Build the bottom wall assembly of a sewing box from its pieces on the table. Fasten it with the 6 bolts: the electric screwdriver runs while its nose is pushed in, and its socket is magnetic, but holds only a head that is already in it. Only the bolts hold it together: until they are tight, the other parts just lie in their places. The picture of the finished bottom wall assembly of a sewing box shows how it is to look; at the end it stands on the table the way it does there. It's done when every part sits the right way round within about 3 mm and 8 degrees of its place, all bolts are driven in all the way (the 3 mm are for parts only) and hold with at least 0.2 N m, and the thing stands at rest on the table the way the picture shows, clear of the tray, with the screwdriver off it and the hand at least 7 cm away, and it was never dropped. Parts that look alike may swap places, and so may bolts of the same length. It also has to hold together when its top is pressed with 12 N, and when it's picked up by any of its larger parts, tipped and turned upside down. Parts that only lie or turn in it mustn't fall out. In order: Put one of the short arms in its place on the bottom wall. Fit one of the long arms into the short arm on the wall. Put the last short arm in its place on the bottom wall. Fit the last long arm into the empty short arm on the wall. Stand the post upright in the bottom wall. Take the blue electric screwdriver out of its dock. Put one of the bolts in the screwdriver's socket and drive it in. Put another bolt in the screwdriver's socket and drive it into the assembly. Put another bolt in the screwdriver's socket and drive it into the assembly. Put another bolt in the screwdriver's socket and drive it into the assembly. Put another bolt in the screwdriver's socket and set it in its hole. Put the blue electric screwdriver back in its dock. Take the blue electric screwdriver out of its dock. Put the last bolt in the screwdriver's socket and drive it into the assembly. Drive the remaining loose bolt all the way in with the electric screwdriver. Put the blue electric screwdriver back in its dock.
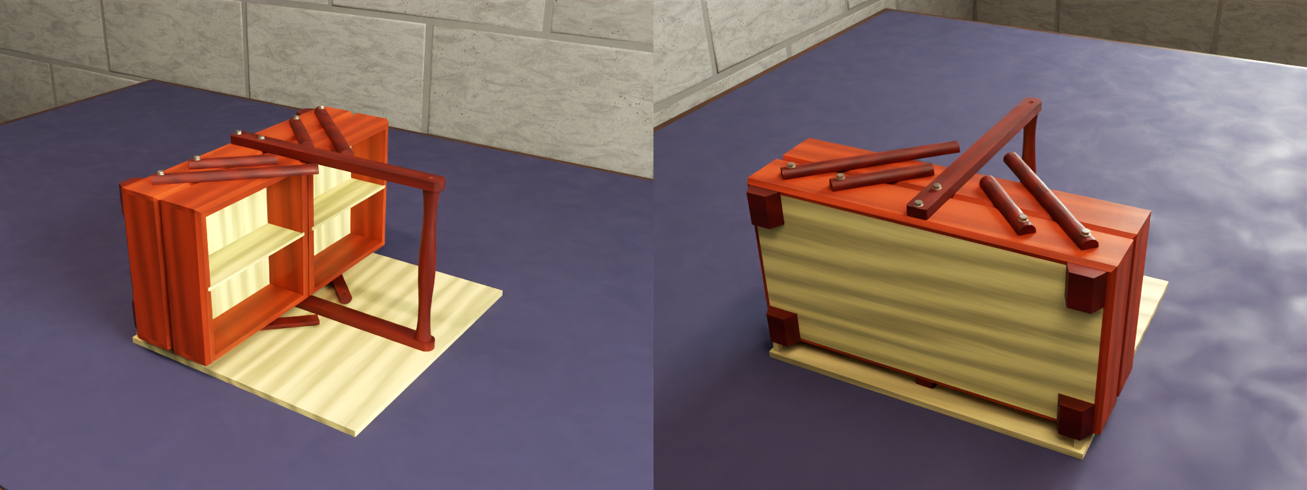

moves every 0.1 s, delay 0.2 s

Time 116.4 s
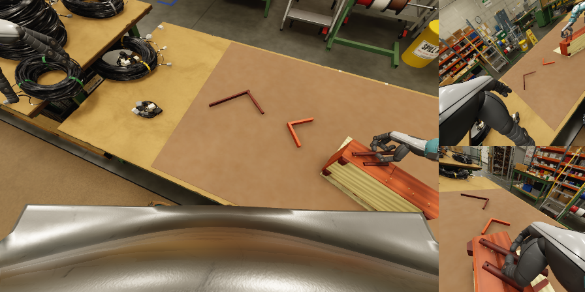C562 R632651324459591489497511599002t518534606i519557608m507545563e615584250 L410569326511599492441500419096t515512623i521394624m504394625e371564257

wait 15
R500502500
R500506500500499500500
R500509501
R500508501
R500506500
hold
hold
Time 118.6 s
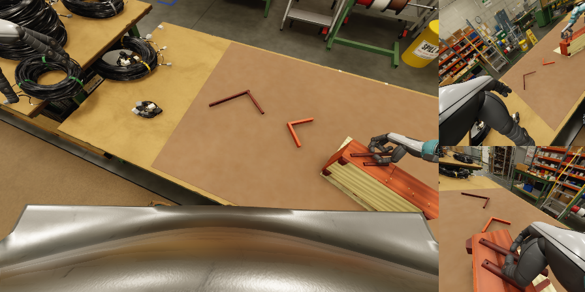C562 R632654324459590489496511599002t518534606i519557608m507545563e614584252 L410569326511599492441500419096t515512623i521394624m504394625e371564257

hold
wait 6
R500501500
hold
R500502500
hold
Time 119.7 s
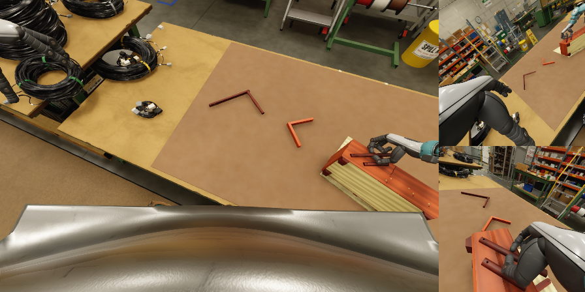C562 R632654324459591489496511599002t518534606i519557608m507545563e614585253 L410569326511599492441500419096t515512623i521394624m504394625e371564257

hold
R500501500
hold
hold
hold
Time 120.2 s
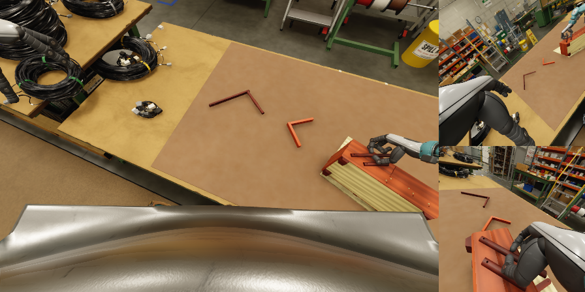C562 R632655324459591489496511599002t518534606i519557607m507545563e614585253 L410569326511599492441500419096t515512623i521394624m504394625e371564257

hold
R500501500
hold
Ri501496498
Rt500504498i500497499
Rt500501499i500499499
Rt500499500i500501500
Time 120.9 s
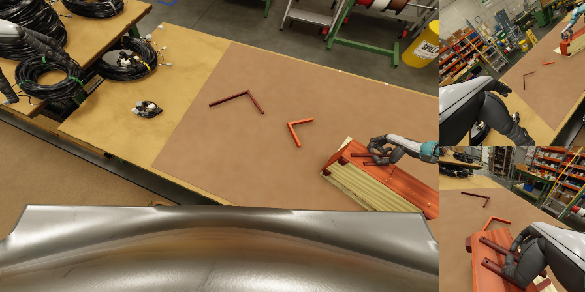C562 R632655324459591489496511599002t518534607i519557607m507545563e614585253 L410569326511599492441500419096t515512623i521394624m504394625e371564257

Rt500498500
Rt500497500i500502500
Rt500497500i499503501
Ri499504501
hold
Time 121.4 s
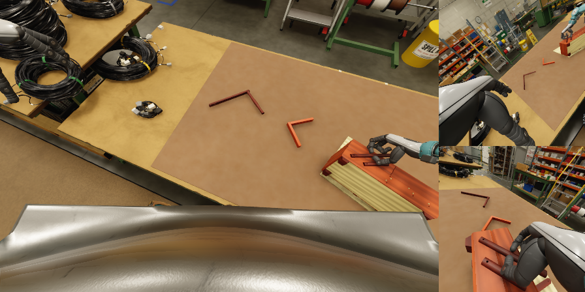C562 R632655324459591489496511599005t518531606i519558606m507545563e614585253 L410569326511599492441500419096t515512623i521394624m504394625e371564257

Rt500498500i499505501
R500500500t500498500i499506501
R500498500t500498500i499507501m500500501
R500494500i499507501m500499505
R501490501t499499500m500498507
R502485503i500501500m500499507
